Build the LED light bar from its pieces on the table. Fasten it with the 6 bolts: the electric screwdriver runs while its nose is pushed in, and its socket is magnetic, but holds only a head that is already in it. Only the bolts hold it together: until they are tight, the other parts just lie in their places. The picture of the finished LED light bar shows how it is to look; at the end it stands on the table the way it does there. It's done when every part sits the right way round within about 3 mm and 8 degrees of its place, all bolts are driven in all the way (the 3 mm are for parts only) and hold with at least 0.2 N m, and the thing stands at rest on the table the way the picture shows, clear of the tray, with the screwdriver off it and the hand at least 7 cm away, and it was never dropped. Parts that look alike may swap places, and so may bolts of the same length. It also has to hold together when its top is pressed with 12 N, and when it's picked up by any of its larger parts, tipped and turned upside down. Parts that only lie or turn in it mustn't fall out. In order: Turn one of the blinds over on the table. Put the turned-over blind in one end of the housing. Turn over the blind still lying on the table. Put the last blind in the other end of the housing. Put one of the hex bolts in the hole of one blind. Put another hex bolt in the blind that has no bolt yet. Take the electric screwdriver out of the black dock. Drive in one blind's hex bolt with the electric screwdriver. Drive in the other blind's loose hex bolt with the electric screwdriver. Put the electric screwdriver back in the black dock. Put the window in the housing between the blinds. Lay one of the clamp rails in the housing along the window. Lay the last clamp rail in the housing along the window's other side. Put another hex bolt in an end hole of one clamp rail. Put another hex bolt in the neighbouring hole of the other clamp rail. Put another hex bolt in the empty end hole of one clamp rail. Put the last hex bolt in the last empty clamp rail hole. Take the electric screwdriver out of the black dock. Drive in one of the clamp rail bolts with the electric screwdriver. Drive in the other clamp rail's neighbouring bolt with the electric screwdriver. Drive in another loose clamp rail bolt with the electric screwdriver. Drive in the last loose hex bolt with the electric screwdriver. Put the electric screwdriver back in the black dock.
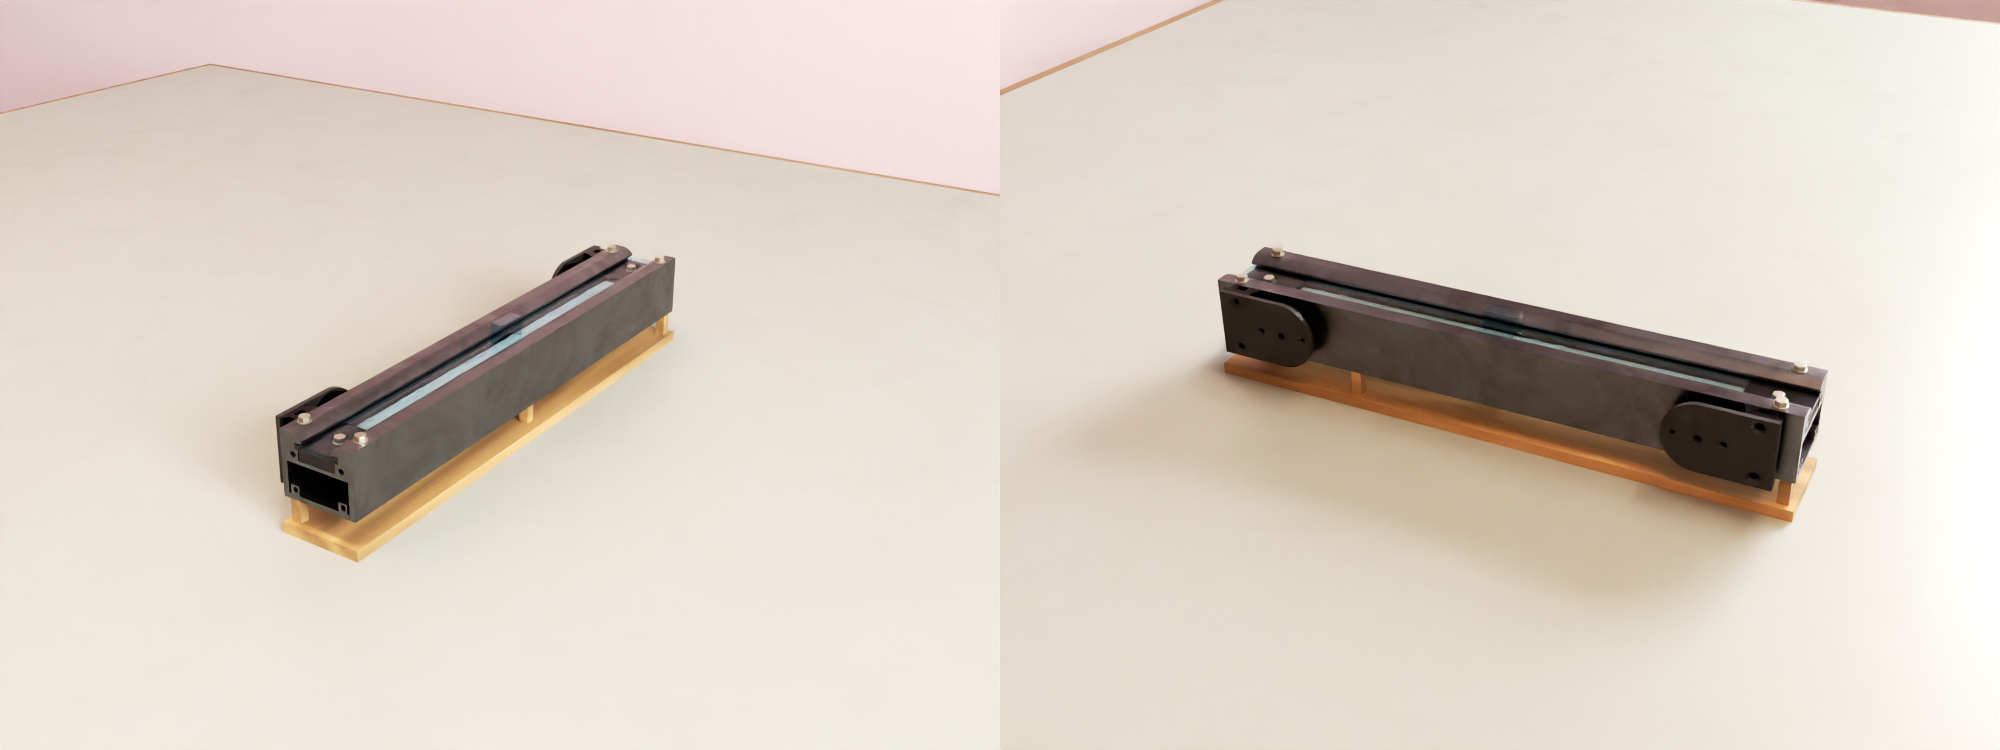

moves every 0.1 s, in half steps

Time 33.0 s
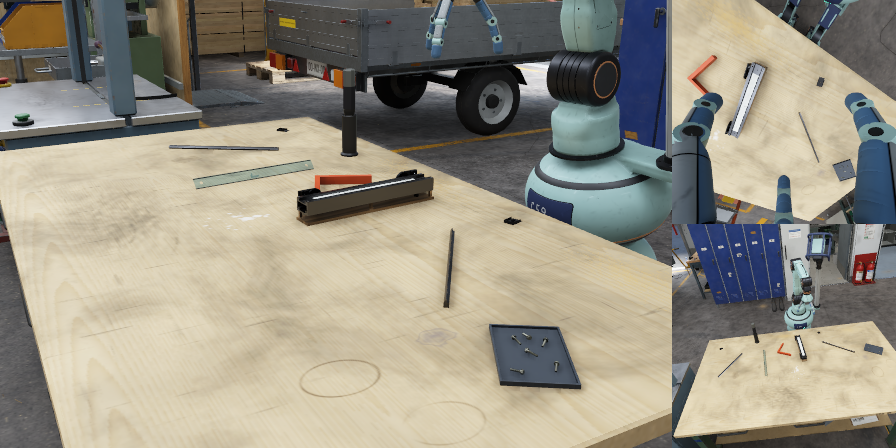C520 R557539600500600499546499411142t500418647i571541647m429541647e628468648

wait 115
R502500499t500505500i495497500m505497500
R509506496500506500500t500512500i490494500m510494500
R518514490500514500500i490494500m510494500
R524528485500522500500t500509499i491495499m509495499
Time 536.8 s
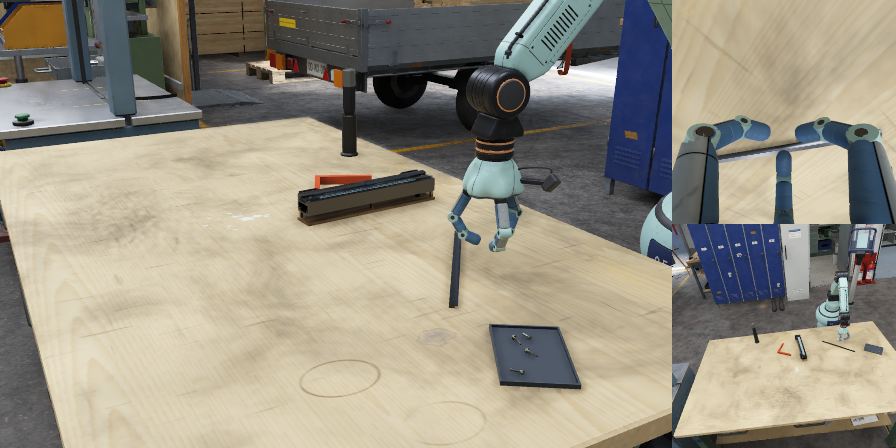C520 R562610521501600499418501443030t500475633i519511633m481511632e621488544

R488504497500564500500
R489504496501562502500
R490504498503562501500
R490502498502564499500
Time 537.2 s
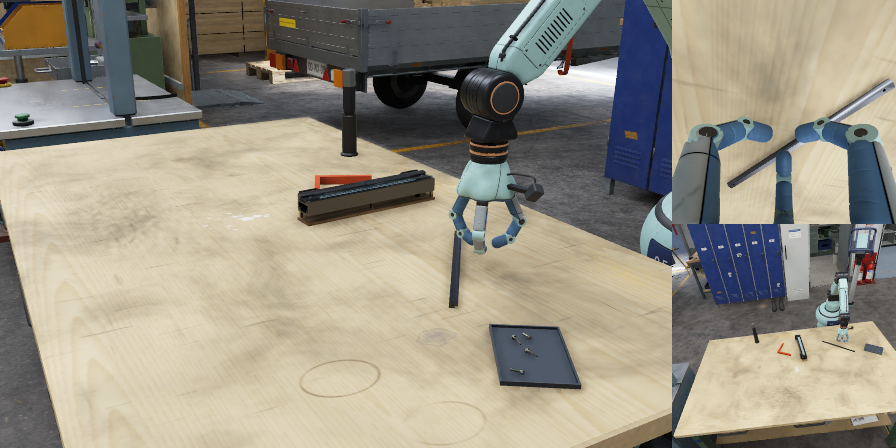C520 R560610521501600499402500482028t500478633i519511633m481511632e619490543

R490502498500564500500
R492504497501562502500
R492504497501564502500
R492504497500564500500
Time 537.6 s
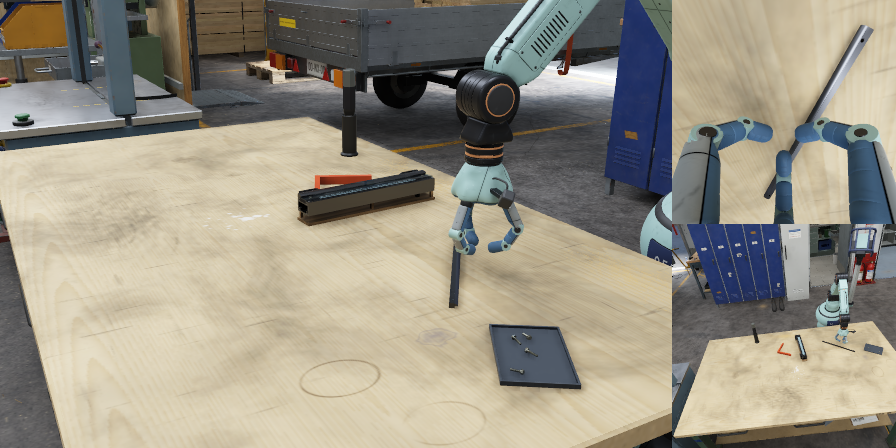C520 R557611520500600500407500536028t500478633i519511633m481511632e618491543

R493504499500564500500
R494504501500564500500
R494504501501564502500
R493506499501562502500
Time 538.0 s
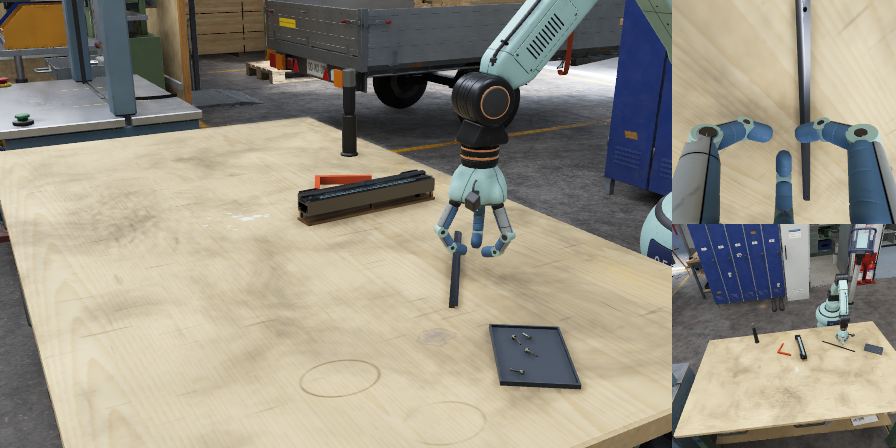C520 R556612520500600499434501575028t500478633i519511633m481511632e616492543

R495506498500562500500
R496504500500564500500
R496504500502564499500
R496504500502564499500
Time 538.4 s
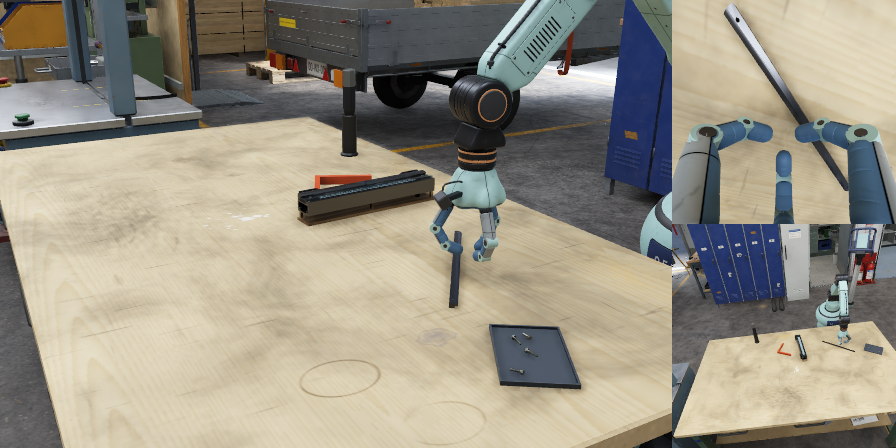C520 R554613520500600500477501597028t500478633i519511633m481511632e615493542

R497504499501562502500
R497502499501564502500
R497502499500564500500
R497504499500564500500
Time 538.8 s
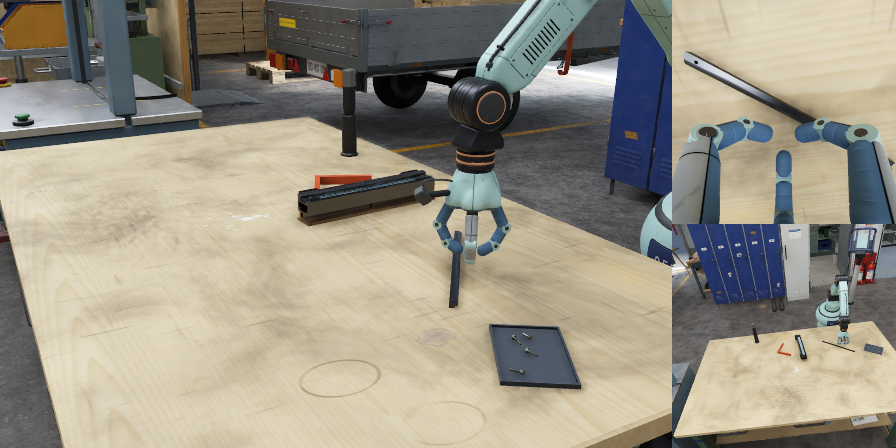C520 R554614520500600500525500597028t500478633i519511633m481511632e615494542

R499504498500564500500
R499502498501554502500
R499502498501542502500
R500502500500524500500
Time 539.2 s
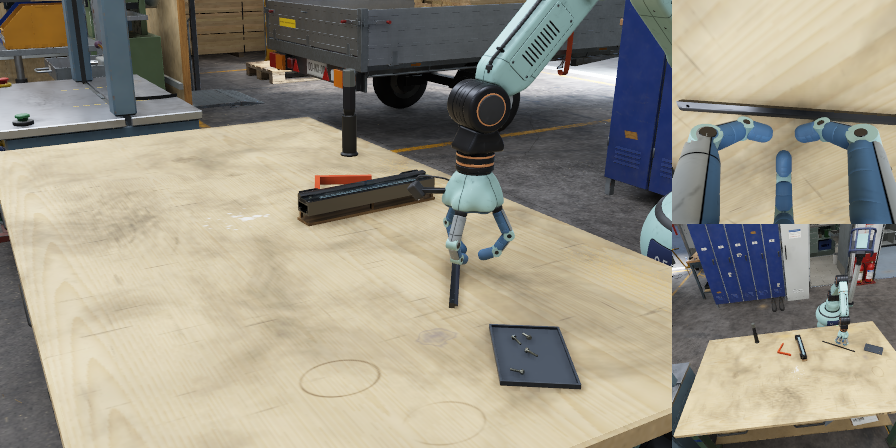C520 R554614519499600500561501579028t500478633i519511633m481511632e615494542

R500500500500510500500
R500500500
hold
hold
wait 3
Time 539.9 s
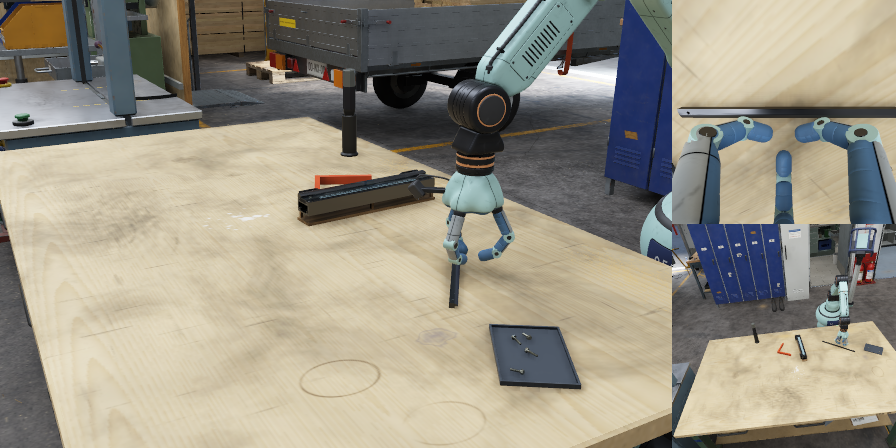C520 R554615519499600500565501576028t500478633i519511633m481511632e614494542

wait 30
Rt500497500i503502500m497502500
R494502501
R488506503
R482510503
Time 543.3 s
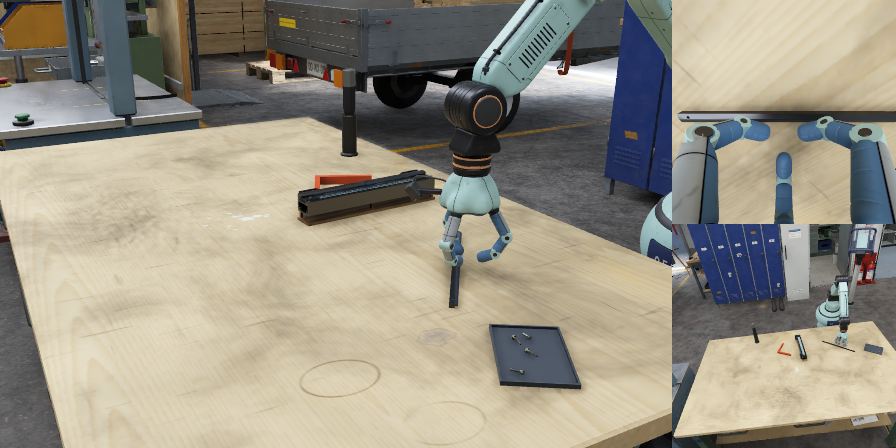C520 R552615520499600500565501576034t500475633i521513633m478513632e614495542

R478514505
R478518505
R483520505
R493512503
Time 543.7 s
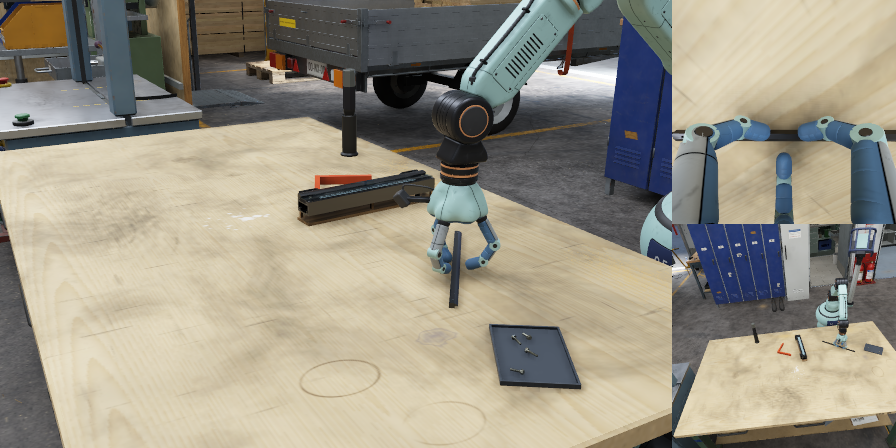C520 R548619521500600500565500576035t500475633i522513633m478513633e610499542

R498504501
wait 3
R500502500
R500506500
R502508499
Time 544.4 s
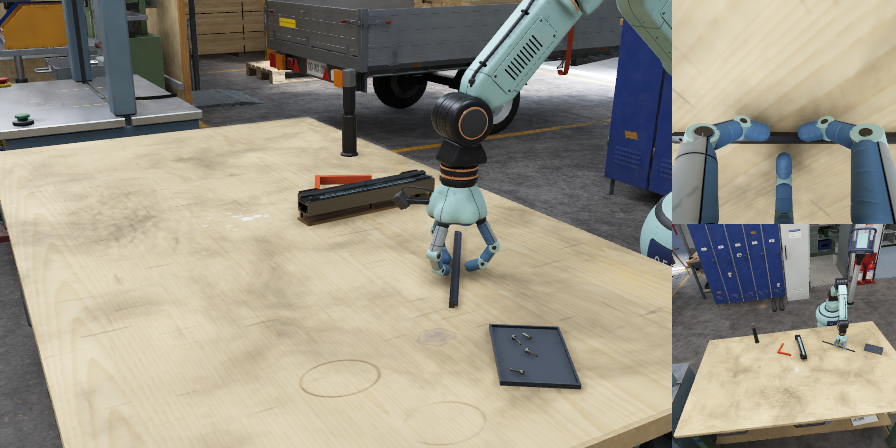C520 R548620521499600500565501576035t500475633i522513633m478513633e609499541

R502508499
R500508500
R498508501
R500506500
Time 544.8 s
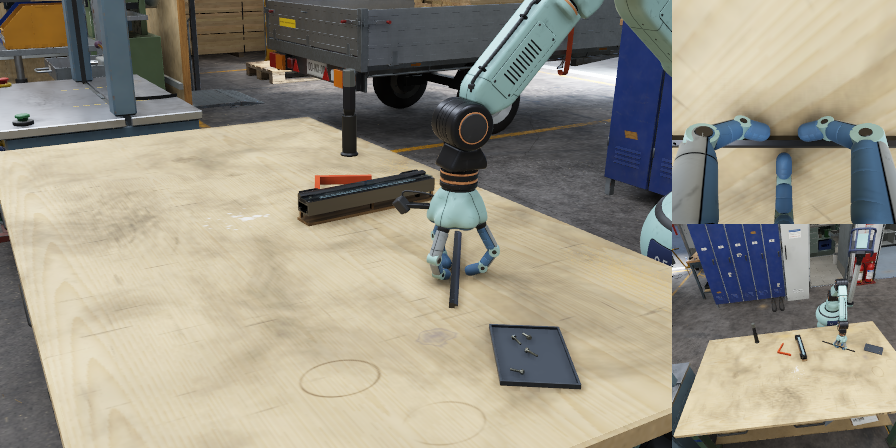C520 R548621521499600500565501576035t500475633i522513633m478513633e609500541

R500500500
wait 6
Ri500499500
R500498500
R499496498
hold
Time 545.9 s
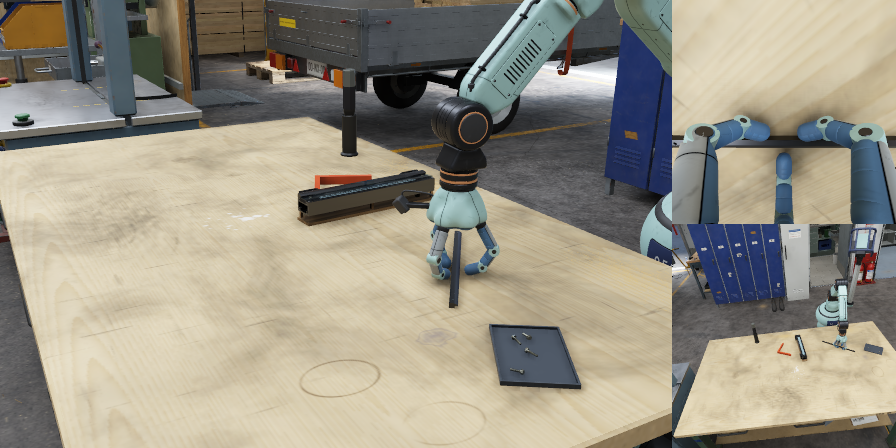C520 R548621521499600500565501576034t500475633i522512632m478513632e609500541

R500498500
Ri500501500
hold
Rt500504500i497499500m503498500
Rt500512500i490494500m510494500
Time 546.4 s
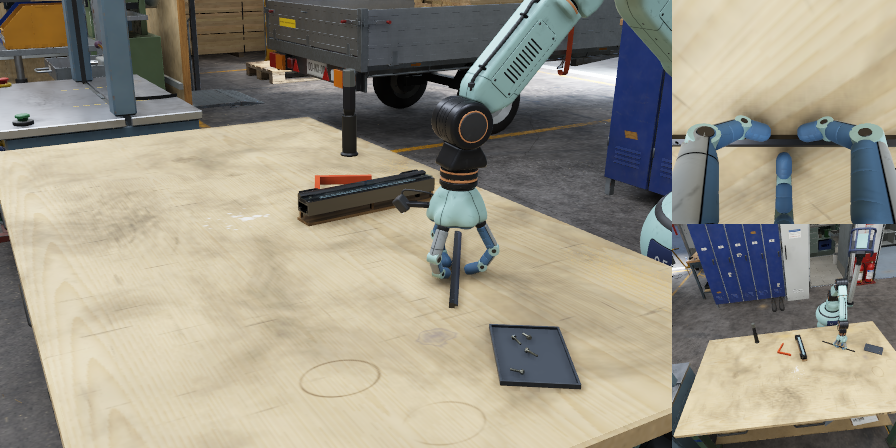C520 R548621521499600500565501576031t500477633i520512633m479512632e609500541

Rt500512500i490494500m510494500
Rt500507500i493496500
Rt500500498i497498498m503499498
Rt500500497i498499497m503498497
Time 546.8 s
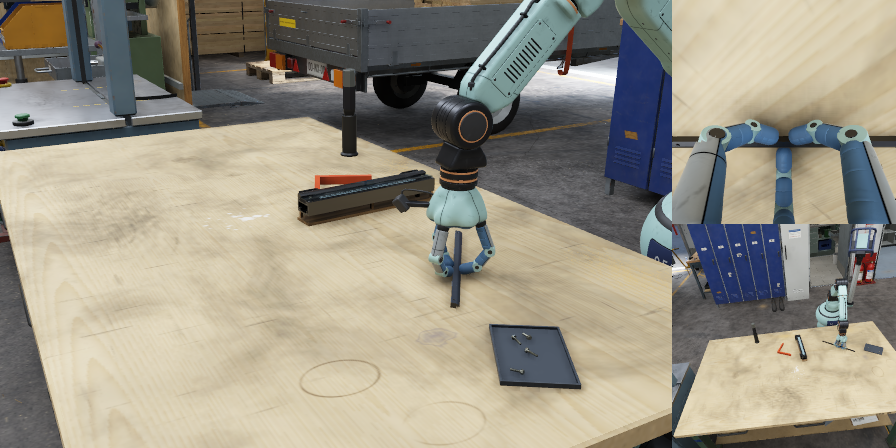C520 R548621521499600500565501576015t500484632i513507632m486508633e609500541

Rt500503498i496498498m505497497
Rt500503499
Ri497500499
hold
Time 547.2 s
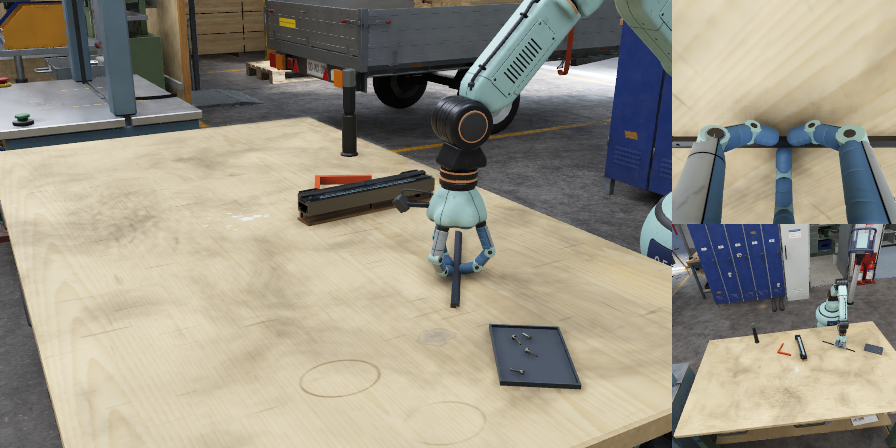C520 R548621521499600500565501576014t500485632i512506632m486508633e609500541

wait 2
Ri497501499m505496497
R500498500
R500494500t500502499
R500490500
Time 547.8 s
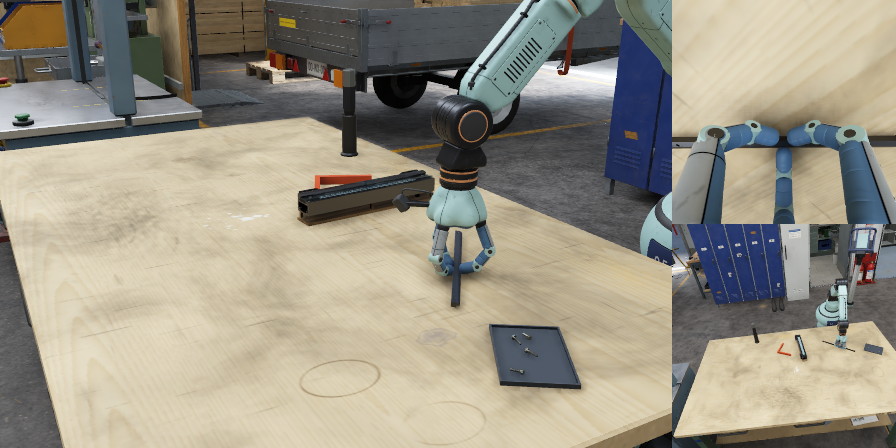C520 R548621521499600500565501576014t500485632i512506632m486508633e609500541

R500486500
R500482500i497502499
R500478500m505495496
R501480502i497499498m505497497
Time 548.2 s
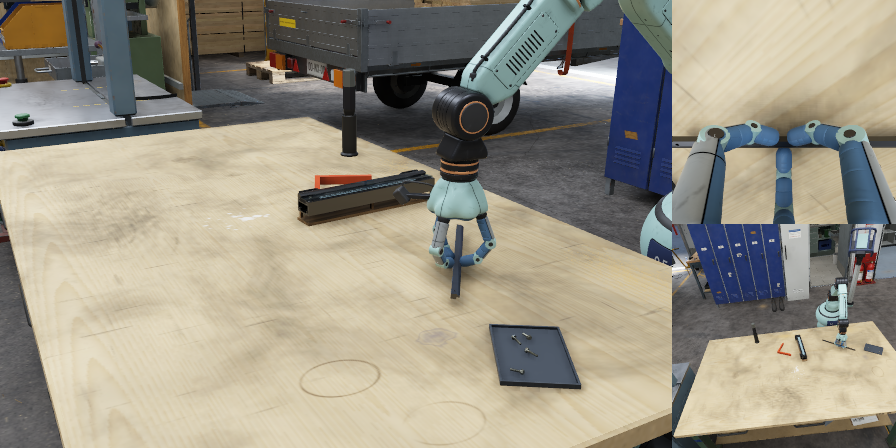C520 R548617521499600500565501576014t500485632i512506632m485508633e611498542

R501486502
R500494500
Ri497500498
hold
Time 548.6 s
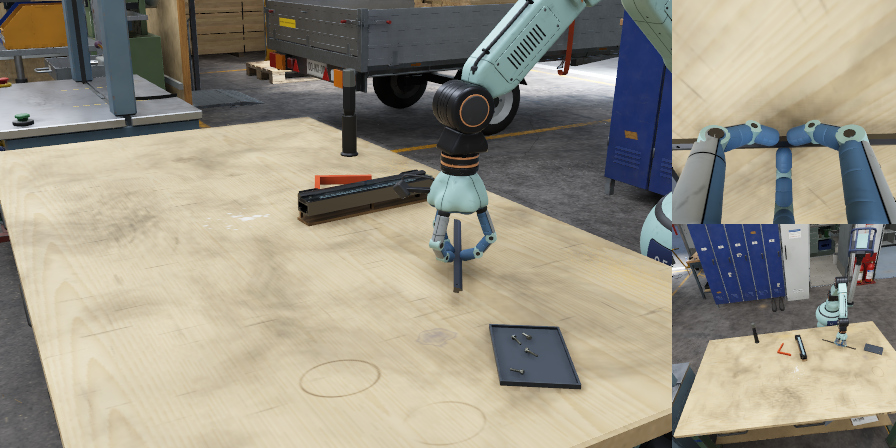C520 R548615521499600500565501576014t500485632i512505632m486508633e611497542

hold
hold
hold
hold
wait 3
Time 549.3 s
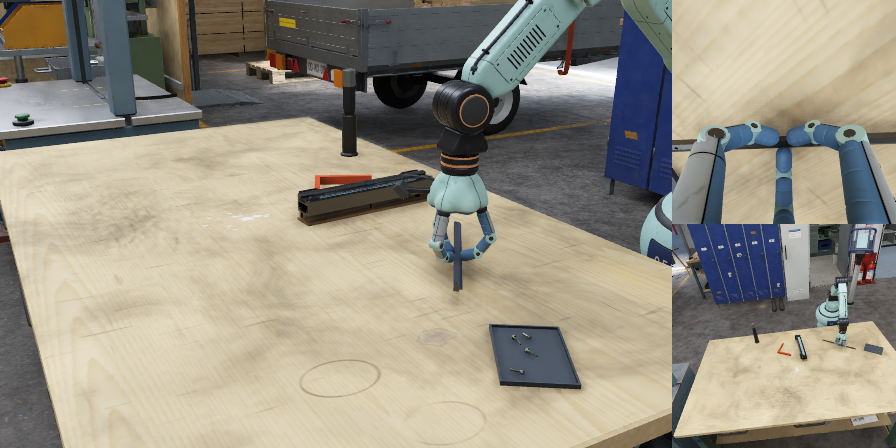C520 R548615521499600500565501576013t500485632i512505632m486508633e611497542

hold
hold
hold
Ri497501499
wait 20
Ri497502500
Rm505496497
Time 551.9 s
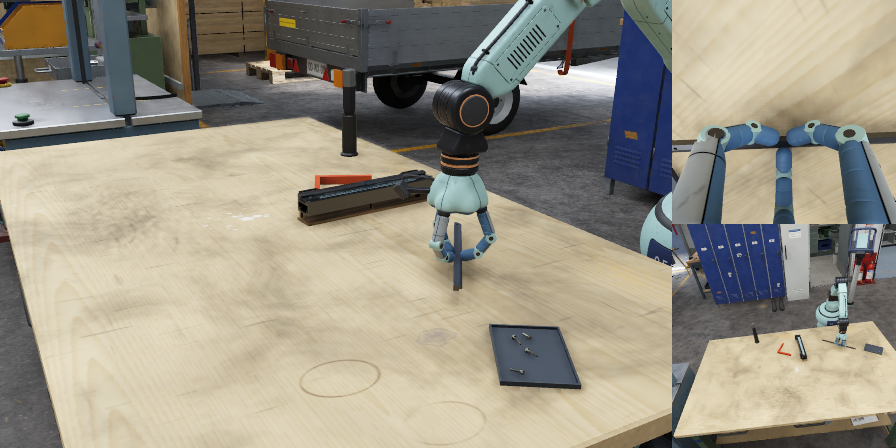C520 R548615521499600500565501576013t500485632i512505632m486508633e611497542

Ri497502499
hold
hold
Ri498500498m505497497
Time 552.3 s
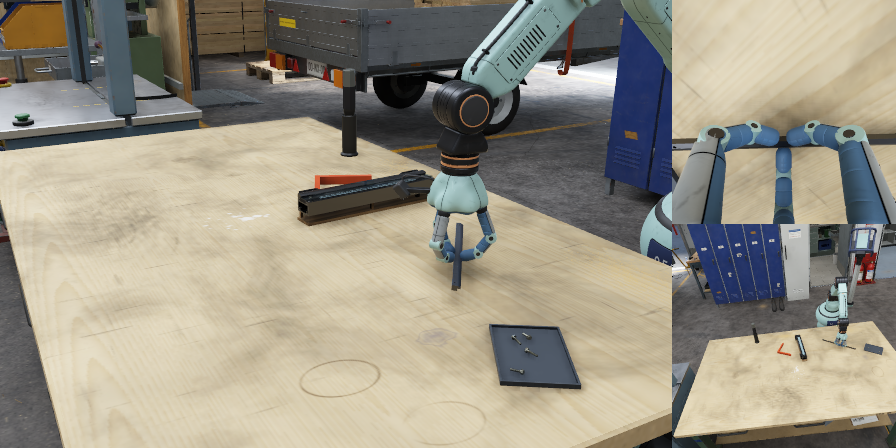C520 R548615521499600500565501576013t500485632i511505632m485508633e611497542

hold
hold
hold
hold
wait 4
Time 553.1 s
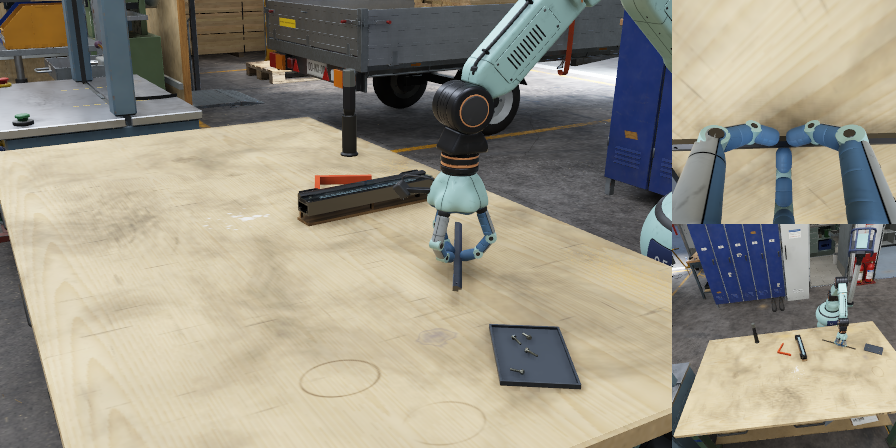C520 R548615521499600500565501576013t500485632i512505631m486508633e611497542

R501498502500498500500
R498496505500492500500
R496494511500484500500i498501500
R496494515500476500500
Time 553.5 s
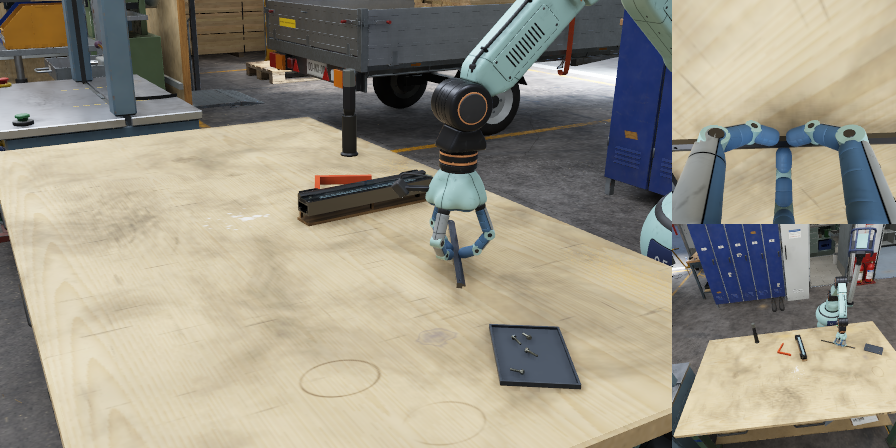C520 R547614522499600500558501581013t500485632i512505631m486508633e611497543

R495492519500470500500
R495490524500468500500
R495490528500466500500
R492488532500466500500
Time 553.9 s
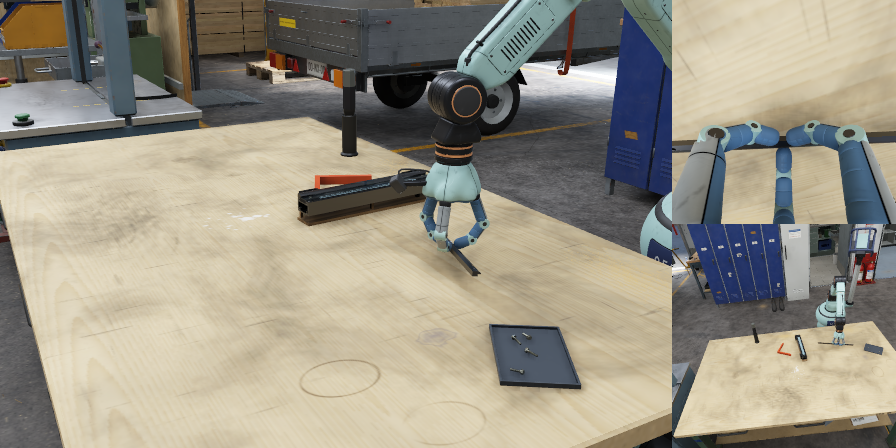C520 R546612527499600499539501592013t500485632i511505632m486508633e612495545

R490486537500466500500
R489486540502468499500
R487486545502468499500
R485484550500466500500
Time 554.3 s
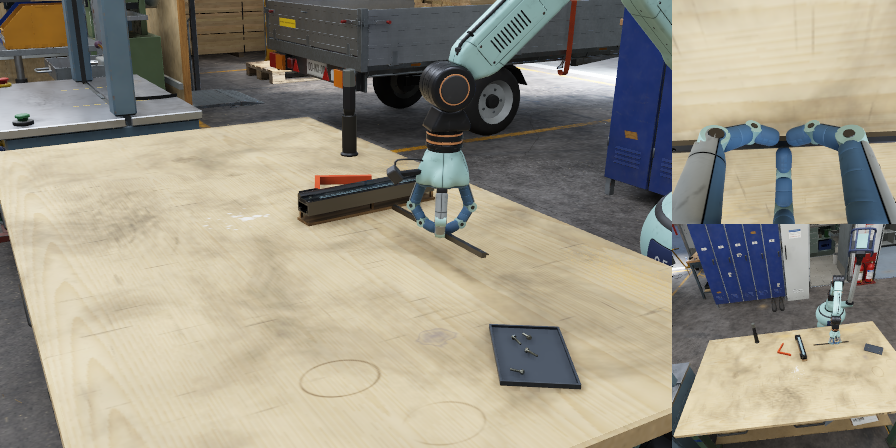C520 R543609537499600500512500599013t500485632i511505632m485508633e612494549

R483482551500468500500
R482482554500468500500
R483484555500466500500
R485486556502466499500
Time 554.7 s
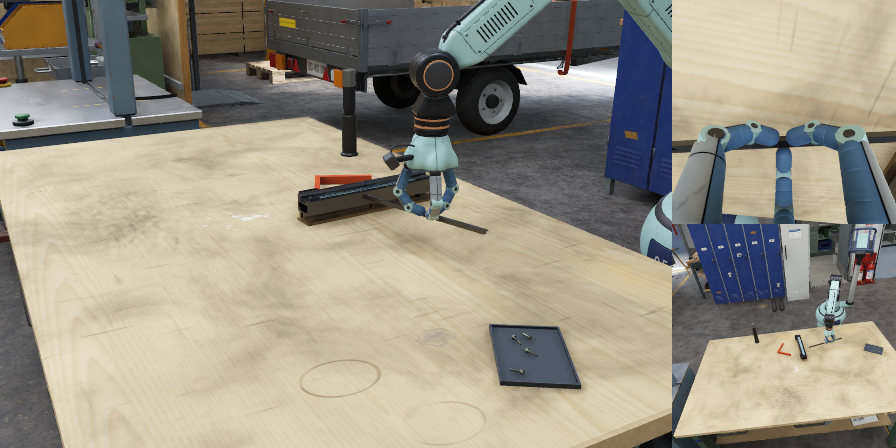C520 R539605549499600499486500599013t500485632i511505632m486508633e611494554

R488488553502468499500
R488488553500468500500
R486490554500468500500
R484490555500466500500
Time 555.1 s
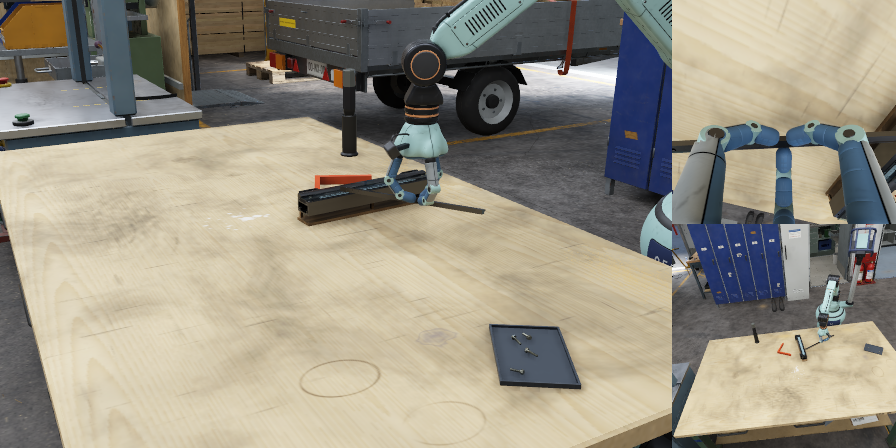C520 R536603561499600500462500593013t500485632i511505632m485508633e610494559

R484492553500466500500
R485492552503466501500
R485492552503468501500
R484490555500468500500
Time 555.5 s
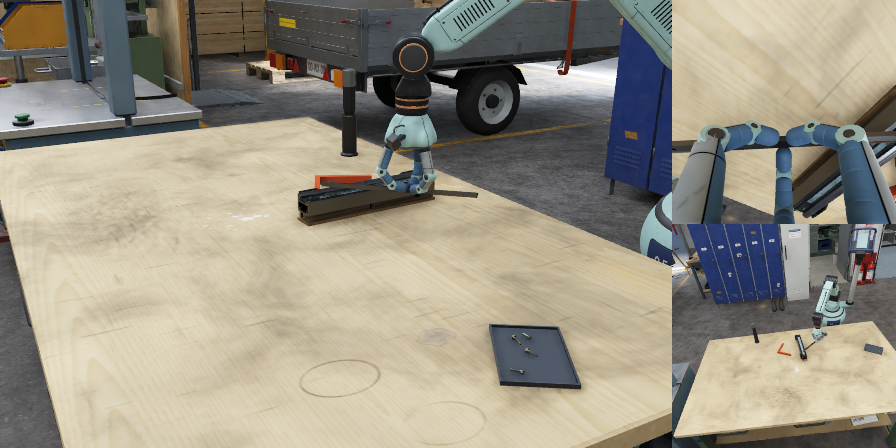C520 R533601572499600500440499580013t500485632i511505632m485508633e608495563

R483492555500468500500
R484496555500468500500
R485498552500468500500
R485498552500466500500
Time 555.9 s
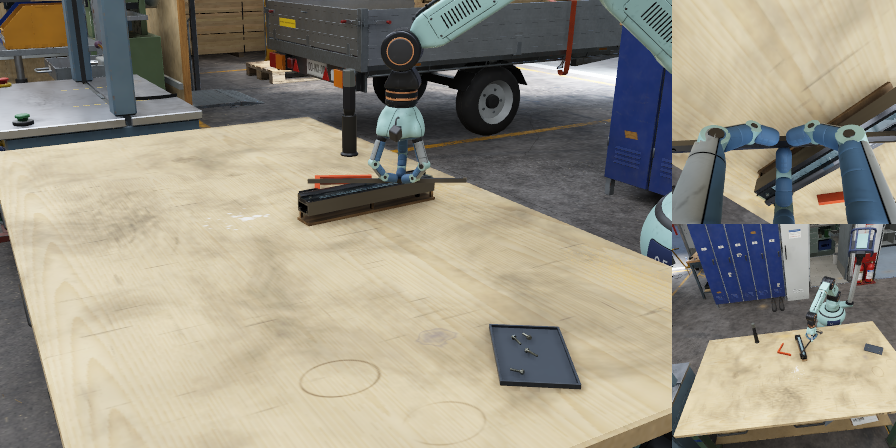C520 R530600584499600500422500563013t500485632i511505632m485508633e606498569

R485500552501466502500
R486500548501468502500
R487502545502468499500
R489502540502466499500i497502499
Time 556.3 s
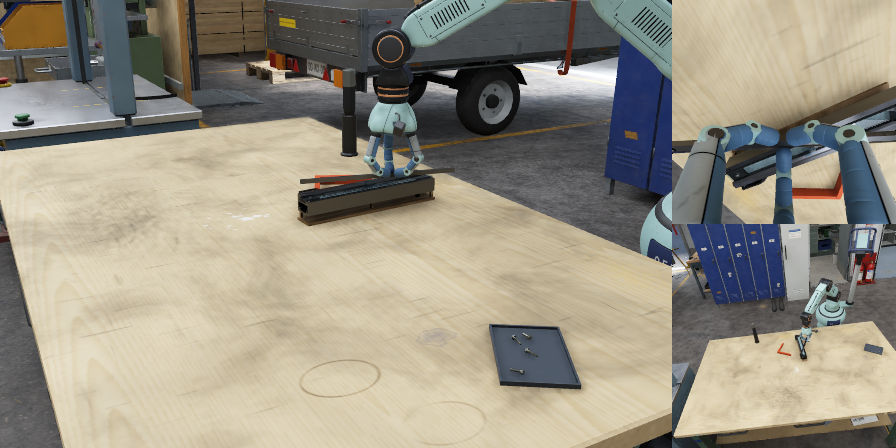C520 R526600594499600500409499541013t500485632i511505632m485508633e603501574

R491504534500466500500
R490506528500468500500
R492508523501468502500
R495508519501468502500
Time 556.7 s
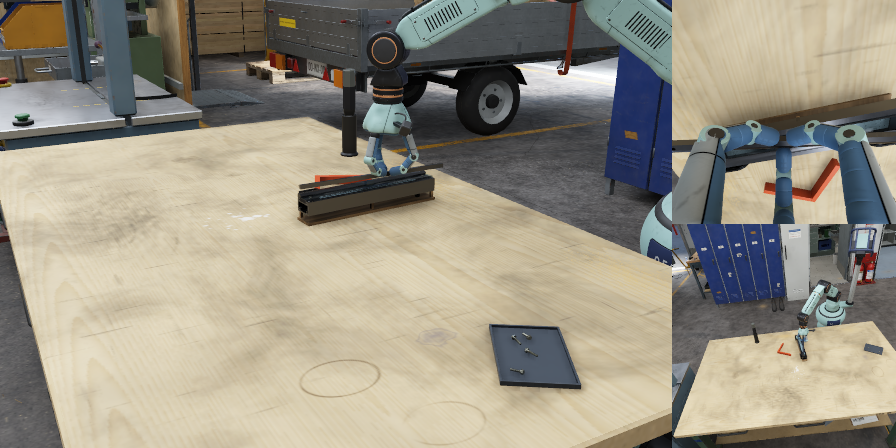C520 R525602600499600500401499517013t500486632i511505632m485508633e601504577

R496506517500470500500m505496496
R497504512500476500500
R497504508500484500500
R499502503500492500500
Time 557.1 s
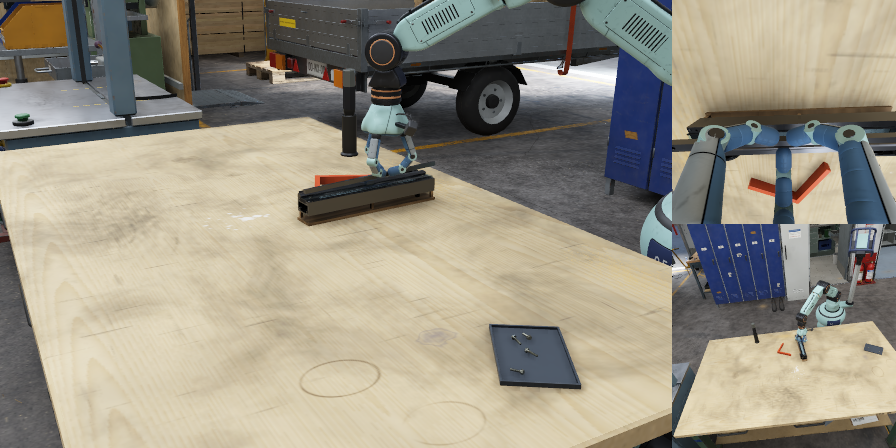C520 R524603603499600500400499501013t500486632i511505632m485508633e600505579

Ri498500499m505497497
hold
R500500500
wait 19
Ri497501499
hold
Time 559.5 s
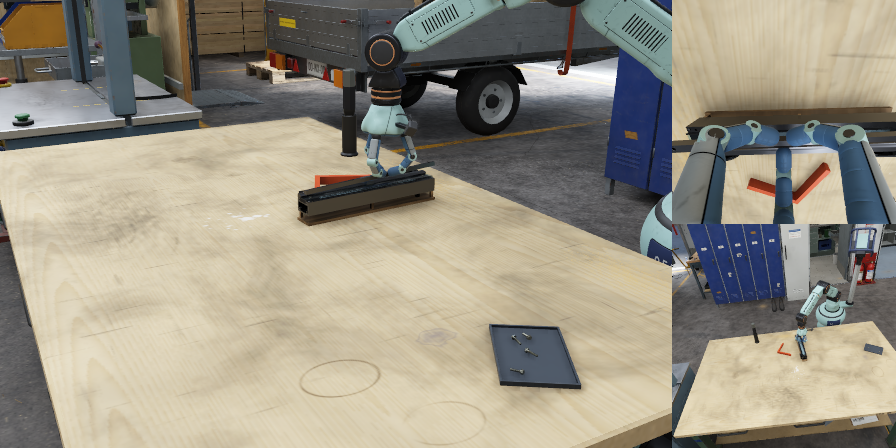C520 R524603603499600500400499501013t500486632i511505632m485508633e600506579

hold
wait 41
R500502500500498500500
R502506499497498503500
R506508498496498506500
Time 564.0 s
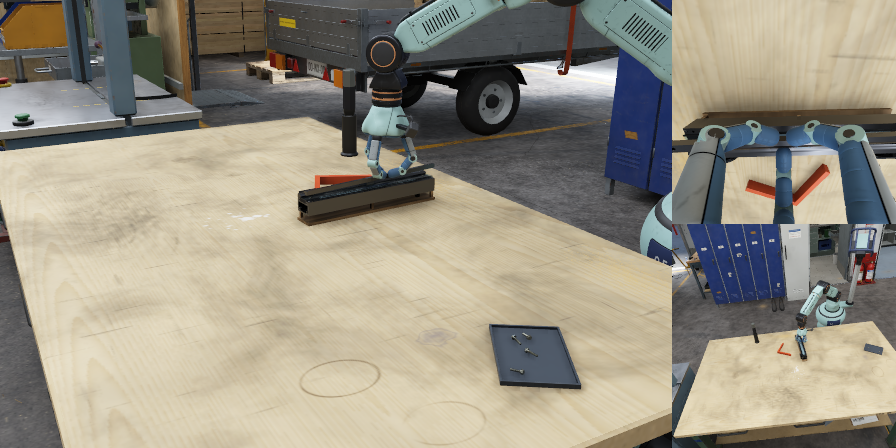C520 R524604602497600499400497500013t500486632i511505632m485508633e600505579

R506510499496498506500
R504512500m505496497
R501512502
R500510500
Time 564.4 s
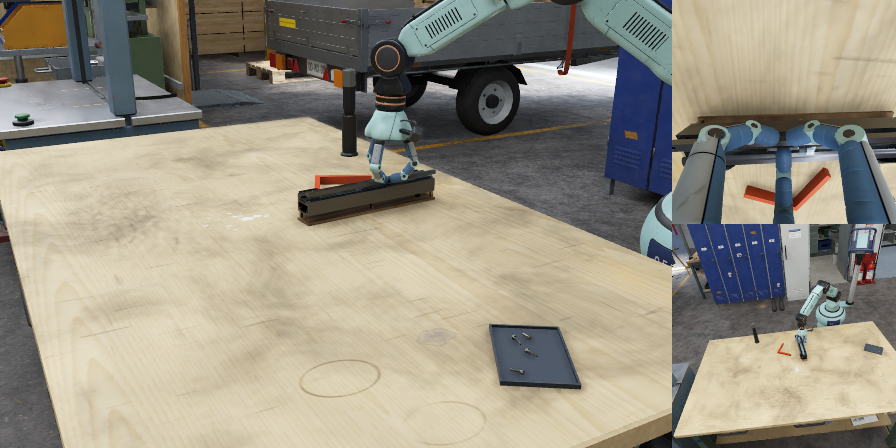C520 R525607602496600498400496499013t500485632i511505632m485508633e601505579

R500508500
R500506500i498500499m505497497
R502504499
R502504499
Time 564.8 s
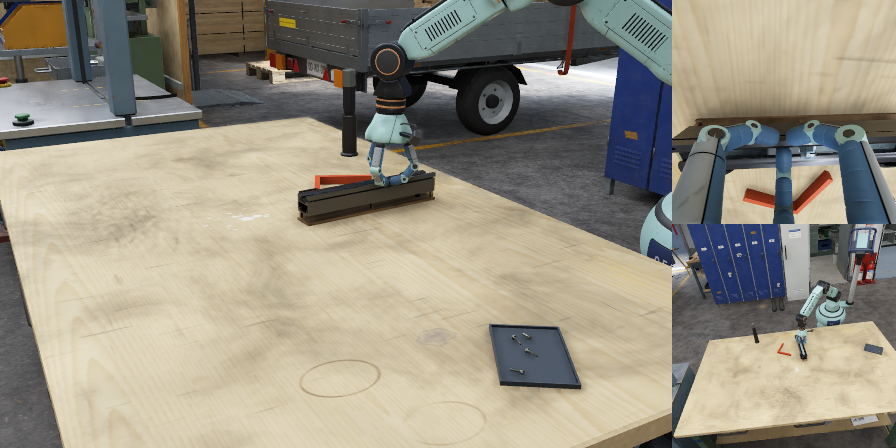C520 R525608602496600498400496499013t500485632i511505632m485508633e601505579

R500504500
hold
R498502501
R498504501
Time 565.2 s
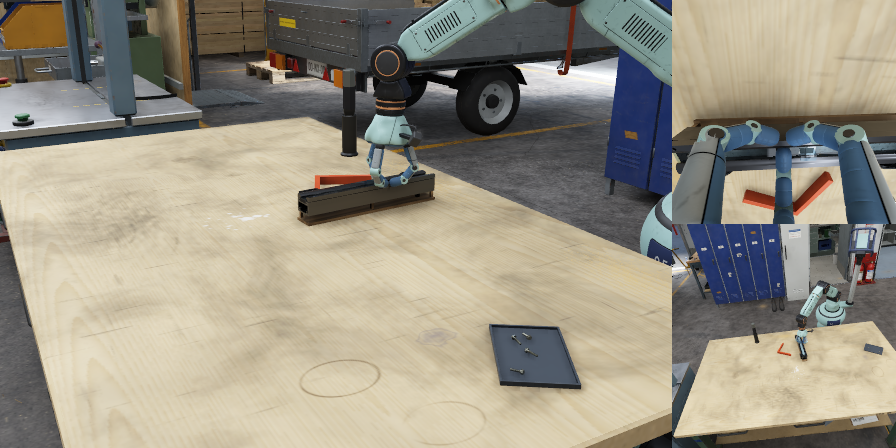C520 R525609602496600498400496499013t500485632i511505632m485508633e600506579

R500506500
R500500500
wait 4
Ri497501499
hold
hold
R502500499
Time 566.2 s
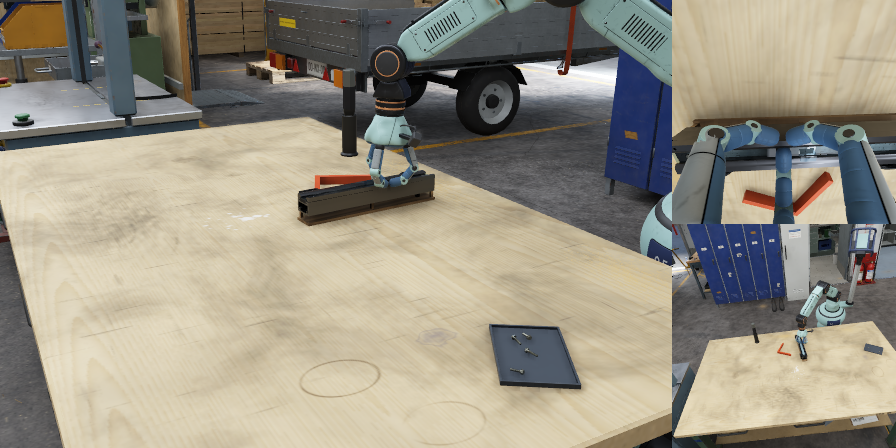C520 R525609602496600498400496499013t500485632i511505631m485508633e600506579

R501502497
R502502499
hold
R501502502
hold
R499502503
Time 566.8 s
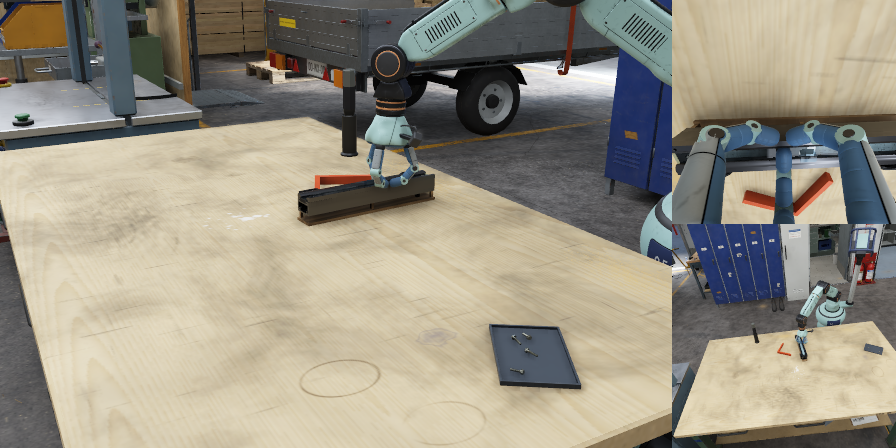C520 R525609602496600498400496499013t500486632i511505631m486508633e600506579

hold
R498502501
hold
R499502498
hold
R500500500
hold
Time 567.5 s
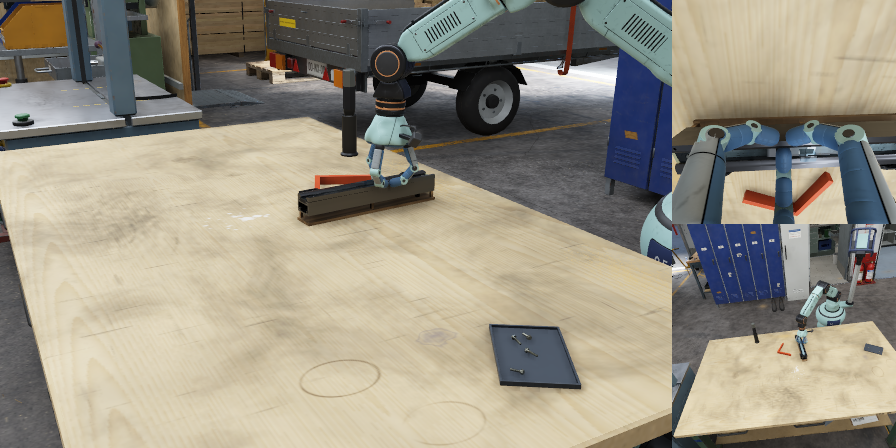C520 R525609602496600498400496499013t500486632i511505631m485508633e600506579

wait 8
Ri497502499
hold
hold
hold
hold
hold
hold
Rm504496498
hold
hold
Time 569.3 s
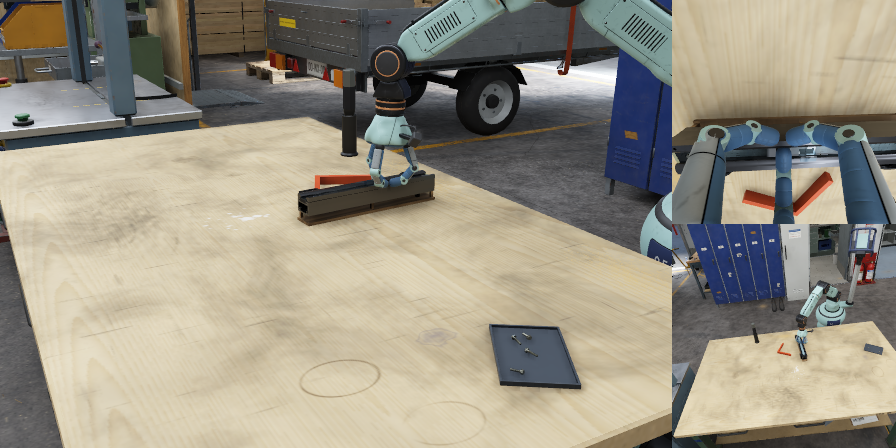C520 R525609602496600498400496499013t500486632i511505631m485508633e600506579

Ri497502498
hold
hold
Ri497502499
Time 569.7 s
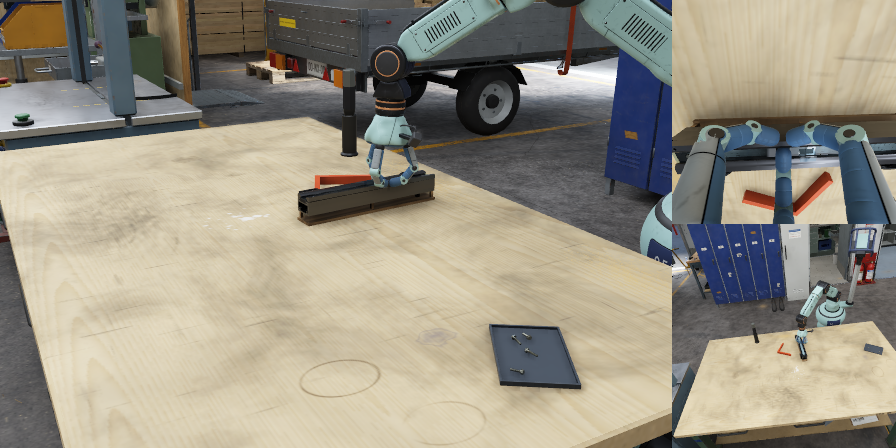C520 R525609602496600498400496499013t500486632i511505631m485508633e600506579

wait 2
Rm505497497
hold
R502502499
hold
